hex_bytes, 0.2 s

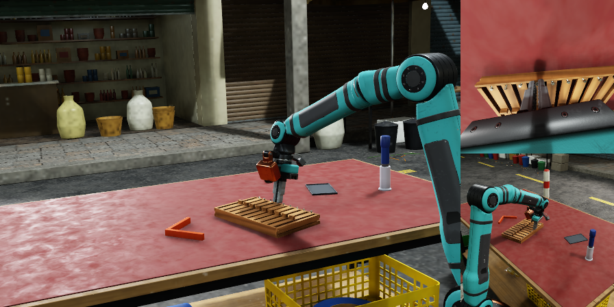R 137 486 1705, -17 97 -17, 73 0 -68, 6. Base. Camera 532, -1 19 98, 100 5 0

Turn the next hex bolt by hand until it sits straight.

7EA7F97F97478F2412F0F800800800
